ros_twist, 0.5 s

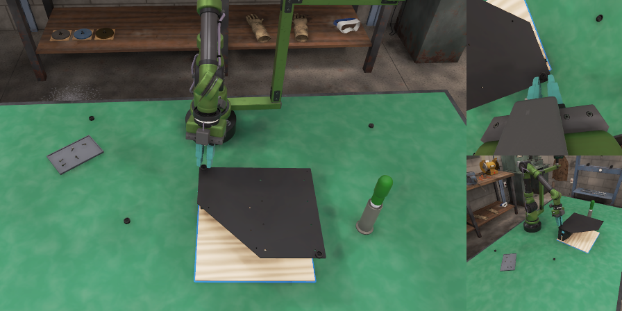R 288 -26 157, 23 -7 -97, -27 -96 0, 17. Camera 1041 -29 1005, -67 7 -74, 8 100 3

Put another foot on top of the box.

twist: {linear: {x: -0.013, y: -0.004, z: -0.034}, angular: {x: 0.00, y: 0.00, z: 0.00}}
gripper: {position: 0.014}
